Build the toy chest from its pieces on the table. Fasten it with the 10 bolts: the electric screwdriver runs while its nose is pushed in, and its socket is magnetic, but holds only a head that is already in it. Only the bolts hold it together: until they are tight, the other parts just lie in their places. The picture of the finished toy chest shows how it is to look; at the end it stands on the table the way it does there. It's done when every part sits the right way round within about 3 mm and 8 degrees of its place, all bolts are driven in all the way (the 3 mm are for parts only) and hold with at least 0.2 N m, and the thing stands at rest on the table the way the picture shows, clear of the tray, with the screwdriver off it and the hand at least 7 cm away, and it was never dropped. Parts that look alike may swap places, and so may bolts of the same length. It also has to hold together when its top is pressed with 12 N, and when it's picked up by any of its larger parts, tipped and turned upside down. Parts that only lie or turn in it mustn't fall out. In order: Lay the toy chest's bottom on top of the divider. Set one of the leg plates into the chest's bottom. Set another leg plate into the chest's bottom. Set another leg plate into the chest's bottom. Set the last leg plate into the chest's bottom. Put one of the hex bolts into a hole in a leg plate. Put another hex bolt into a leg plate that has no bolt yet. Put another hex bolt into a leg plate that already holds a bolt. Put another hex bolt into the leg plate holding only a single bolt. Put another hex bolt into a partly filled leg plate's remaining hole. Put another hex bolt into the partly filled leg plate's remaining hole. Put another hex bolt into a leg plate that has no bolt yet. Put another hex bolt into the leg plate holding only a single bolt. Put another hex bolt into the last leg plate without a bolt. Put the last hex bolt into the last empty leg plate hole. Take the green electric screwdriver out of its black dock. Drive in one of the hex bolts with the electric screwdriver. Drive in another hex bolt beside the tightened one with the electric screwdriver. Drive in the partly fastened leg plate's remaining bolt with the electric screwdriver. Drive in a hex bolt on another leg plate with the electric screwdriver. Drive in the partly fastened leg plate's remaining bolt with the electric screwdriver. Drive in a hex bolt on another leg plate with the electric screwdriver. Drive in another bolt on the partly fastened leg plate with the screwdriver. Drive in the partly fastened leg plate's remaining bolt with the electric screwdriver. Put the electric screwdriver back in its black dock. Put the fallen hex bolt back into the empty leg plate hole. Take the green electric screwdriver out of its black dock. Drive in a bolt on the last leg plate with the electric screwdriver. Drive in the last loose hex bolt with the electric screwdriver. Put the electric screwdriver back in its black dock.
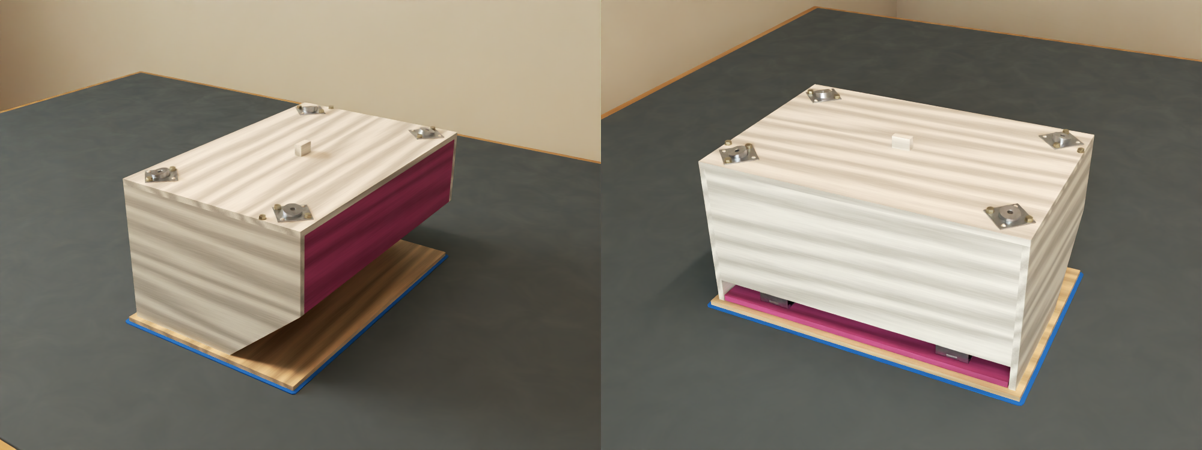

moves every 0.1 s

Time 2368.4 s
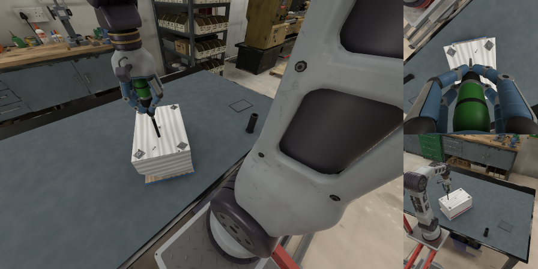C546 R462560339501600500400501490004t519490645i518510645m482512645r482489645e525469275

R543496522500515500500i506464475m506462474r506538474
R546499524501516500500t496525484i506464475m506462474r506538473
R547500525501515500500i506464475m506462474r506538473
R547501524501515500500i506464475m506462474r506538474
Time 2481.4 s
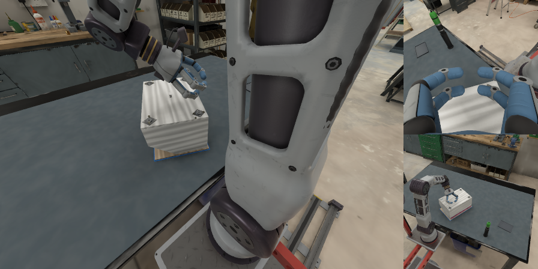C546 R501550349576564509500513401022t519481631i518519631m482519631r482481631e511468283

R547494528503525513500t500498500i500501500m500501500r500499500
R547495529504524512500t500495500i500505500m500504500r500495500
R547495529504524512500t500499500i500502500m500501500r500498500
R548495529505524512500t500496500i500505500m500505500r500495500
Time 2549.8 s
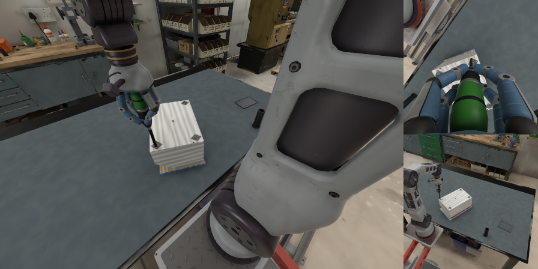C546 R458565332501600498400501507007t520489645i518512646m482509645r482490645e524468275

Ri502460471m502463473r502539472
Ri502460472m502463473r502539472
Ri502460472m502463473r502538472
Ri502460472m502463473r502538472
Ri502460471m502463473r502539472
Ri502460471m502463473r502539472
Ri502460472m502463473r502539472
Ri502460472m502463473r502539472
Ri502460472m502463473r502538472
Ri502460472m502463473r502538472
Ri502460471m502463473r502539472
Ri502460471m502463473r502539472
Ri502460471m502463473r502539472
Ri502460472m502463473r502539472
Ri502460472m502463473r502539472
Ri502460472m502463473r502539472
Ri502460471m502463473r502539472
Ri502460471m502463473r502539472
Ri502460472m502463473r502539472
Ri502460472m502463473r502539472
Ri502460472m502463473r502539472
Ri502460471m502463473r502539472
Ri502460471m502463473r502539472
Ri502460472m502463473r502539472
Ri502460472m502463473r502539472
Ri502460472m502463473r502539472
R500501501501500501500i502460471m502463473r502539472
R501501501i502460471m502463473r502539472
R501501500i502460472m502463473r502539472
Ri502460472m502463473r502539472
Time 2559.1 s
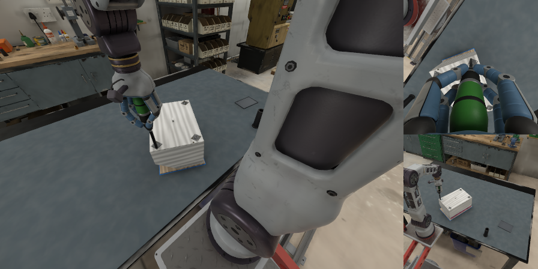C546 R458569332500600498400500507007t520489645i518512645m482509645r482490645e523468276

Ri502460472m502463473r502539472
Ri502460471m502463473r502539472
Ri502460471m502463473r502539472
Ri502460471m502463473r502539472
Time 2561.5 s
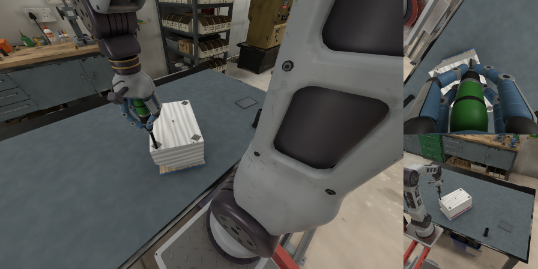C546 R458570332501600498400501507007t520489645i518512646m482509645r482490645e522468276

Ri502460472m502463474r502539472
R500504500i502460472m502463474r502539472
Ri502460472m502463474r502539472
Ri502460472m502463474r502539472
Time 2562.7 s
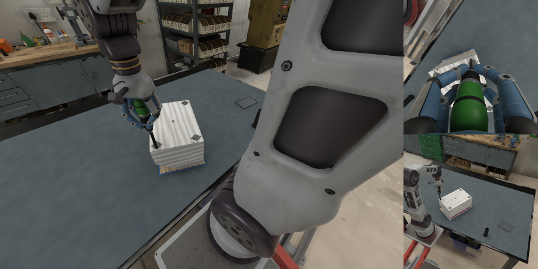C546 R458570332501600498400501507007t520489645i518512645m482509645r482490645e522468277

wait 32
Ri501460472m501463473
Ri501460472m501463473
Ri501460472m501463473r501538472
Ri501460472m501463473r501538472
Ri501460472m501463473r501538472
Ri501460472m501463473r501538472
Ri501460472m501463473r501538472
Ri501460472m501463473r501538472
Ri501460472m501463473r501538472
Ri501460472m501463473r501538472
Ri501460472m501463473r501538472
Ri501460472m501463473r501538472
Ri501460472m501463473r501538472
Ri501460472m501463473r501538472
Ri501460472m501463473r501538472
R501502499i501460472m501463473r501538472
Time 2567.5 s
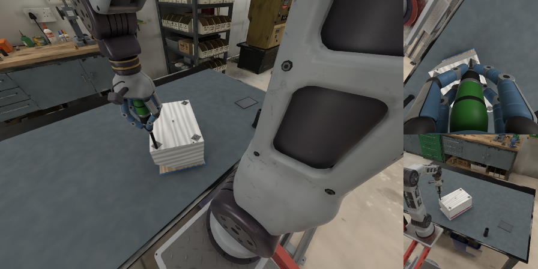C546 R458570332501600498400501507007t520489645i518512645m482508645r482490645e522468277

R501500499i501460472m501463473r501538472
R500497500i501460472m501463473r501538472
R500493500i501460472m501463473r501538472
R504488502500501500500i501460472m501463473r501538472
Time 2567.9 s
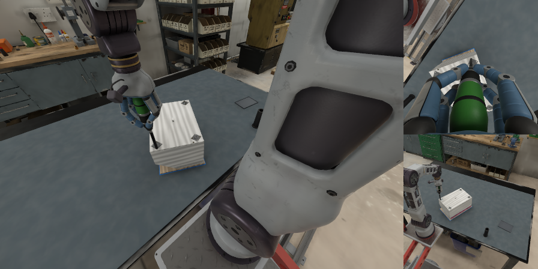C546 R458569332501600498400501507007t520489645i518512646m482509645r482490645e523468276

R508482505500503500500t497526484i501460472m501463473r501538472
R517482510500507500500i501460472m501463473r501538472
R525486515500510500500i501460472m501463473r501538472
R535488520500512500500i501460472m501463473r501538472
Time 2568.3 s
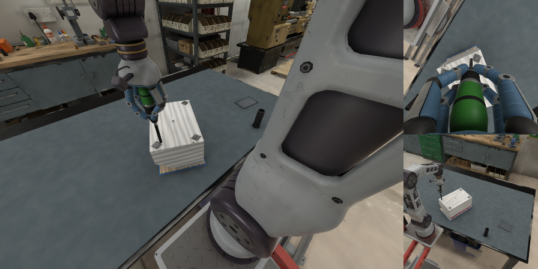C546 R465562335500600499401500515007t520489645i518512646m482509645r482490645e526468273

R541491523500514500500i501460472m501463473r501538472
R546494526500514500500i501460472m501463473r501538472
R548496528500514499500i501460472m501463473r501538472
R547497529500514499500i501460472m501463473r501538472
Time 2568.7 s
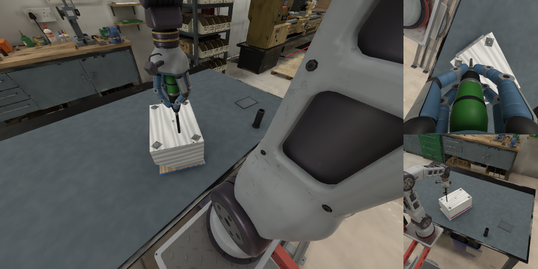C546 R482560346499600498406500534007t520489645i518512646m482509645r482490645e528468269

R547497528500514499500i501460472m501463473r501538472
R547498528500513499500i501460472m501463473r501538472
R548500528501513499500i501460472m501463473r501538472
R547501527501513499500i501460472m501463473r501538472
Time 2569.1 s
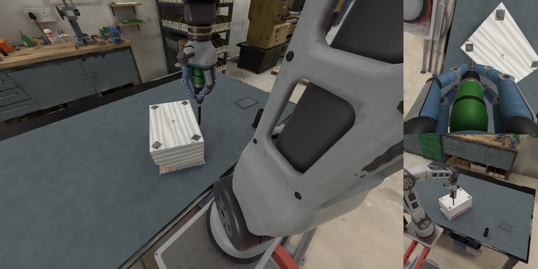C546 R501559357499600498414500551007t520489645i518512646m482508645r482490645e526468272

R547501527500513499500i501460472m501463473r501538472
R547501527500512499500i501460472m501463473r501538472
R547501527500512499500i501460472m501463473r501538472
R547503527501513499500i501460472m501463473r501538472
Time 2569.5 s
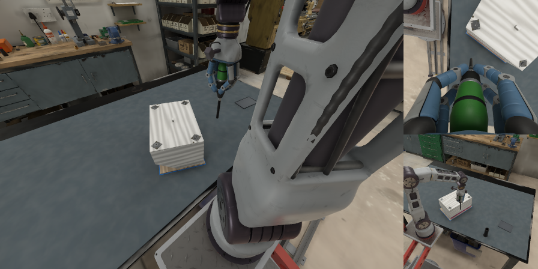C546 R520560367499600498424500565007t520489645i518512646m482508645r482490645e525468279

R548504527501513499500i501460472m501463473r501538472
R548504528500513499500i501460472m501463473r501538472
R548504529500512499500i501460472m501464473r501538472
R547505529500512499500i501460472m501464473r501538472
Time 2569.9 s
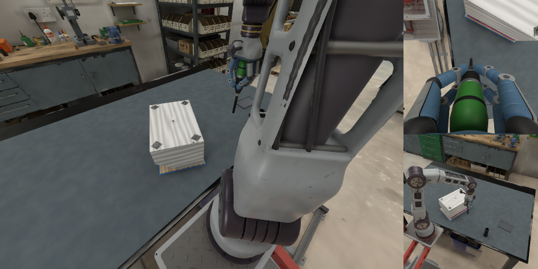C546 R539562378498600498437501578007t520489645i518512646m482508645r482490645e527469291

R547505528501513499500i501460472m501463473r501538472
R546507528500513499500i501460472m501463473r501538472
R546507527500513499500i501460472m501464473r501538472
R546508528500513499500i501460472m501464473r501538472
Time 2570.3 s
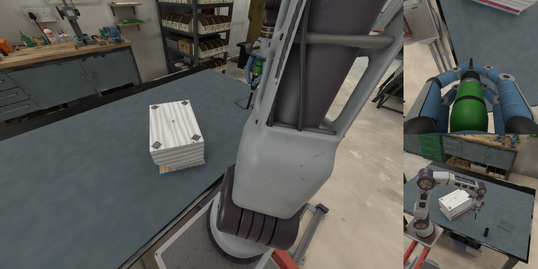C546 R558565389498600498451501587007t520489645i518512646m482508645r482490645e534472304

R546508527501513499500i501460472m501464473r501538472
R546510527501513499500i501460472m501464473r501538472
R545510526500513500500i501460472m501464473r501538472
R541512524500512500500i501460472m501464473r501538472
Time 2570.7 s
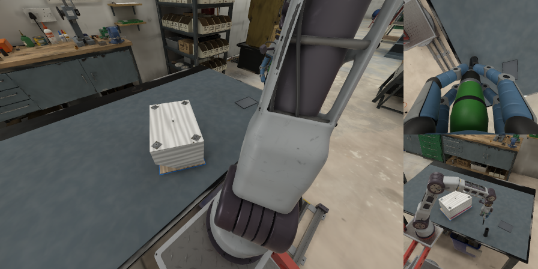C546 R576568400498600498468501595007t520489645i518512646m482508645r482491645e543479317

R536512521500511499500i501460472m501464473r501538472
R527512516501509499500i501460472m501464473r501538472
R519511511501506499500i501460472m501464473r501538472
R510508506i501460472m501464473r501538472
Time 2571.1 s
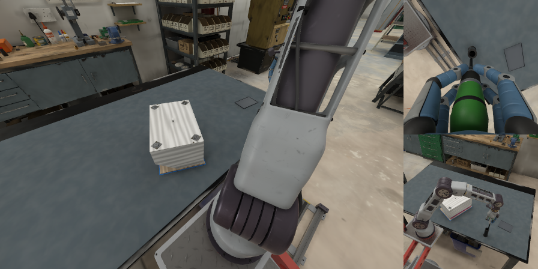C546 R588574407498600499481501598007t520489645i518512646m482508645r482491645e550484326

R504504504500501500500i501460472m501464473r501538472
R501501501i501460472m501464473r501538472
Ri501460472m501464473r501538472
Ri501460472m501464473r501538472
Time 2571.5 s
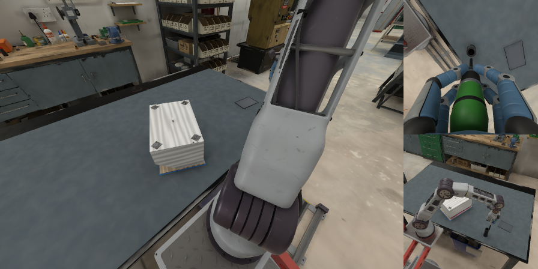C546 R589575407498600499482501598007t520489645i518512646m482508645r482491645e551485327

Ri501460472m501464473r501538472
Ri501460472m502464473r501538472
Ri502460472m502464473r501538472
Ri502460472m502464473r502538472
Ri502460472m502464473r502538472
Ri502460472m502464473r502538472
Ri502460472m502464473r502538472
Ri502460472m502464473r502538472
Ri502460472m502464473r502538472
Ri502460472m502464473r502538472
Ri502460472m502464473r502538472
Ri502460472m502464473r502538472
Ri502460472m502464473r502538472
Ri502460472m502464473r502538472
Ri502460472m502464473r502538472
Ri502460472m502464473r502538472
Ri502460472m502464473r502538472
Ri502460472m502464473r502538472
Ri502460472m502464473r502538472
Ri502460472m502464473r502538472
Ri502460472m502464473r502538472
Ri502460472m502464473r502538472
Ri502460472m502464473r502538472
Ri502460472m502464473r502538472
Ri502460472m502464473r502538472
Ri502460472m502464473r502538472
Ri502460472m502464473r502538472
Ri502460472m502464473r502538472
Ri502460472m502464473r502538472
Ri502460472m502464473r502538472
Ri502460472m502464473r502538472
Ri502460472m502464473r502538472
Ri502460472m502464473r502538472
Ri502460472m502464473r502538472
Ri502460472m502464473r502538472
Ri502460472m502464473r502538472
Ri502460472m502464473r502538472
Ri502460472m502464473r502538472
Ri502460472m502464473r502538472
Ri502460472m502464473r502538472
Ri502460472m502464473r502538472
Ri502460472m502464473r502538472
Ri502460472m502464473r502538472
Ri502460472m502464473r502538472
Ri502460472m502464473r502538472
Ri502460472m502464473r502538472
Ri502460472m502464473r502538472
Ri502460471m502464473r502538472
Rt497525485i502460471m502464473r502538472
Ri502460471m502464473r502538472
Ri502460472m502464473r502538472
Ri502460472m502464473r502538472
Ri502460472m502464474r502538472
Ri502460471m502464473r502538472
Ri502460471m502464473r502538472
Ri502460471m502464473r502538472
Ri502460472m502464474r502538472
Ri502460472m502464474r502538472
Ri502460471m502464473r502538472
Ri502460471m502464473r502538472
Ri502460471m502464473r502538472
Ri502460472m502464474r502538472
Ri502460472m502464474r502538472
Ri502460471m502464473r502538472
Ri502460471m502464473r502538472
Ri502460471m502464473r502538472
R499500500i502460472m502464474r502538472
R498501500i502460472m502464474r502538472
R494502500i502460471m502464473r502538472
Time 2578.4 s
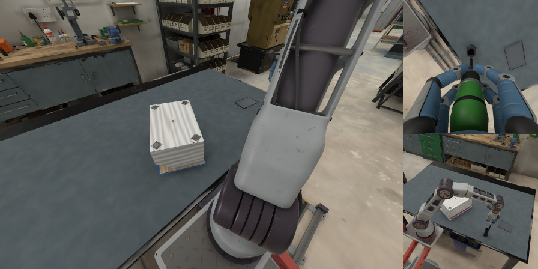C546 R589575407498600499481501598007t520489645i518512646m482508645r482491645e551485327

R490504498i502460471m502464473r502538472
R487507497i502460471m502464473r502538472
R489510497i502460471m502464473r502538472
R491513498i502460471m502464473r502538472
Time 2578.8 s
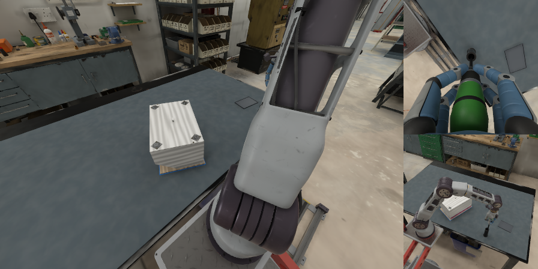C546 R585578407499600499482501598007t520489645i518512645m482508645r482491645e549485326

R494517500i502460472m502464474r502538472
R497522500i502460472m502464474r502538472
R499526500i502460471m502464473r502538472
R500529499i502460471m502464473r502538472
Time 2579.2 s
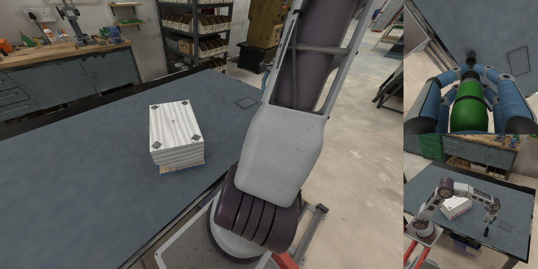C546 R583587406498600499481501598007t520489645i518512646m482508645r482491645e549486329

R501530500i502460471m502464473r502538472
R501530499i502460472m502464474r502538472
R500527500i502460472m502464474r502538472
R500522500i502460471m502464473r502538472
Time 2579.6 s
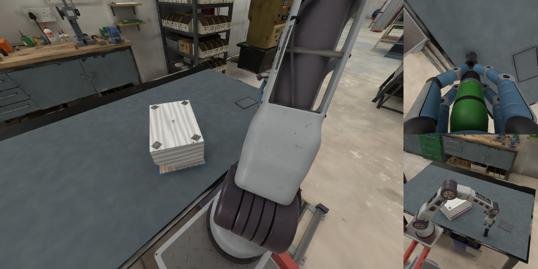C546 R583599406498600499482501598007t520489645i518512646m482508645r482491645e551489333

R500515501i502460471m502464473r502538472
R501508501i502460472m502464474r502538472
Ri502460472m502464474r502538472
Ri502460472m502464474r502538472
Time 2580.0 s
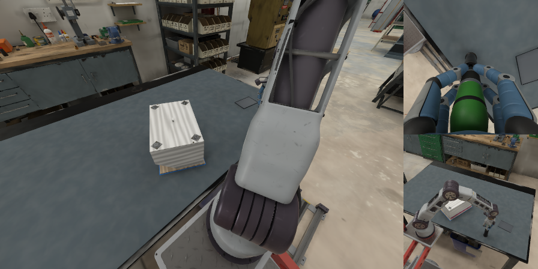C546 R584604407498600499482501598007t520489645i518512646m482508645r482491645e552491335

Ri502460471m502464473r502538472
Ri502460471m502464473r502538472
Ri502460472m502464474r502538472
Ri502460472m502464474r502538472
Ri502460472m502464474r502538472
Ri502460471m502464473r502538472
Ri502460471m502464473r502538472
Ri502460472m502464474r502538472
R500501500i502460472m502464474r502538472
R500502500i502460472m502464474r502538472
R500504500i502460471m502464473r502538472
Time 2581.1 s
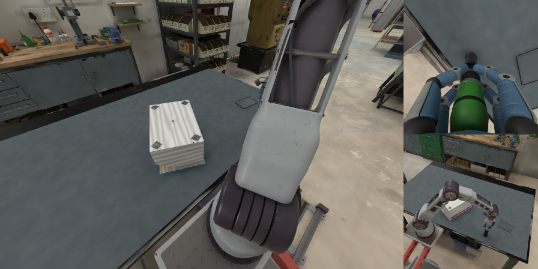C546 R584605407498600499482501598007t520489645i518512646m482508645r482491645e552491335

R500504500i502460471m502464473r502538472
R500506500i502460472m502464474r502538472
R500506499i502460472m502464474r502538472
R500506499i502460472m502464474r502538472
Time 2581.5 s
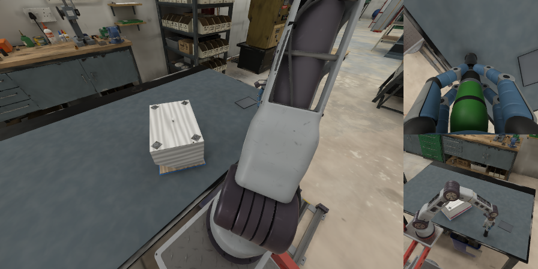C546 R584607407498600499482501598007t520489645i518512646m482508645r482491645e552492336

R500504499i502460471m503464473r502538472
R500503500i502460471m503464473r502538472
R500499500i502460472m503464474r502538472
Ri502460472m503464474r502538472
Ri502460471m503464474r502538472
Ri502459471m503464474r502538472
Ri503460471m503464474r502538472
Ri503460471m503464474r503538472
Ri503460471m503464474r503538472
Ri503460471m503464474r503538472
Ri503460471m503464474r503538472
Ri503460471m503464474r503538472
Ri503460471m503464474r503538472
R501500500t498515493i502475487m502478488r502524487
Rt500501499i500497499m500498499r500503499
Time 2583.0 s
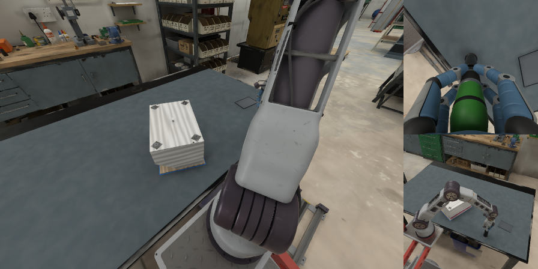C546 R583608407498600499481501598008t520489645i518513646m482508645r482490645e553492336

Rt500499500i500500501m500501500r500499500
Ri500500499
Rt499499499i500500499m500500499
Rt499499499i500500499m500500499r500500499
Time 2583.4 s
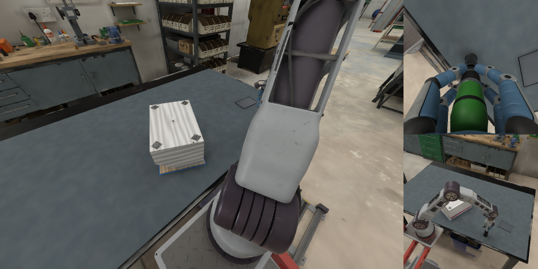C546 R584608407498600499481501598012t521487645i518514646m482510646r482488646e553492336

Rt499496500i500504500m500504500r500497500
Rt498489501i500509500m500513500r500489500
Rt498484502i500515501m500519501r500483501
Rt498482501i500518500m500522500r500481500
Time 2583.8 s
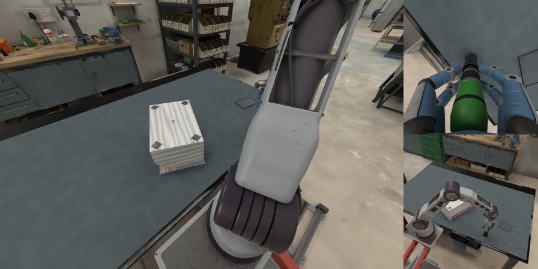C546 R584608407498600499481501598035t519473646i518525646m482524646r482476646e553492336

Ri500513500m500514500r500486500
Rt500491500i500510500m500510500r500490500
Rt501496500i500505500
Rt501499501
hold
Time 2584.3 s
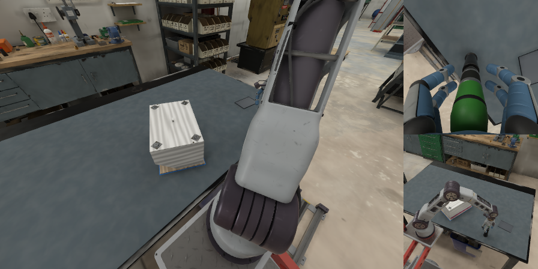C546 R584608407498600499482501598058t519463647i518537646m482537646r482464646e553492336

hold
hold
Rt500500499
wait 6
R500499500
R500496500
R500490500
R500481500
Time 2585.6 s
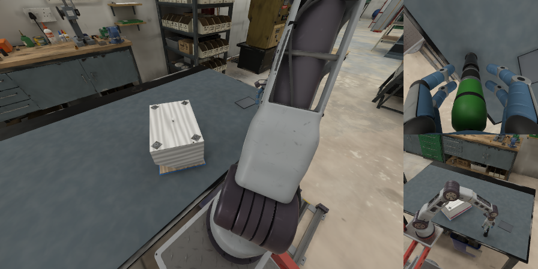C546 R584606407498600499482501598058t519463646i518537646m482537646r482463646e552491335

R500473500
R500467500
R500463500
R500462500500500500500
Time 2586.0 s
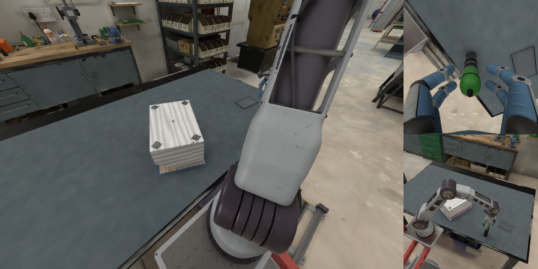C546 R584593407499600499481501598058t519463646i518537646m482537646r482463646e550487331

R500462500
R500466500
R500472500
R500481500
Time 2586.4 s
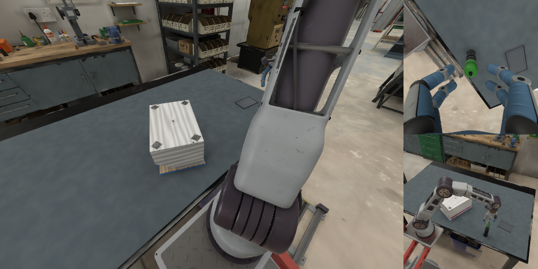C546 R584580407499600499481501598058t519463646i518537646m482537646r482463646e548484326

R500488500
R500495500
R500499500
hold
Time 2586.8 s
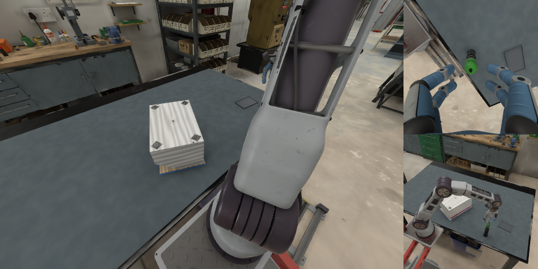C546 R584577407499600499481501598058t519463646i518537646m482537646r482463646e548484326

hold
hold
hold
hold
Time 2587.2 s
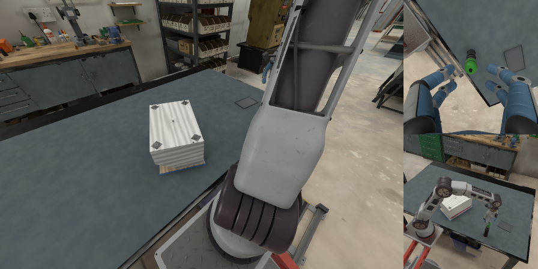C546 R584577407499600499481501598058t519463646i518537646m482537646r482463646e548484326

hold
hold
hold
hold
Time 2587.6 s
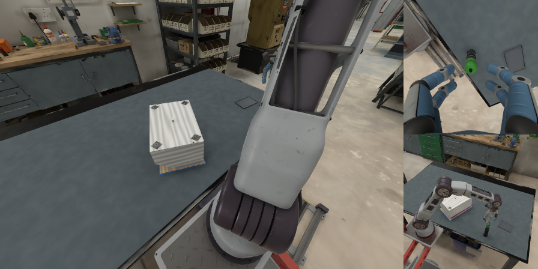C546 R584577407499600499481501598058t519463646i518537646m482537646r482463646e548484326

done
